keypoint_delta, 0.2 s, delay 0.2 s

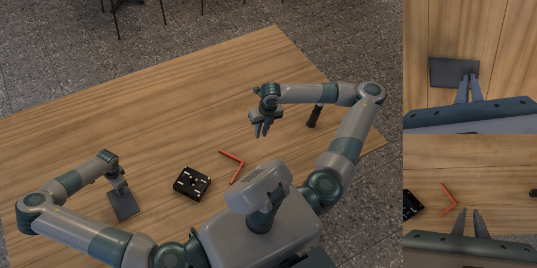R 261 1226 839, 0 100 0, 96 0 28, 21. L -343 1387 648, 0 100 0, -68 0 73, 8. Base. Camera 1403, 1 83 56, 100 -1 0

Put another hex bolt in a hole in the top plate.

R500500500 L504470499509501498497501507 B500500500
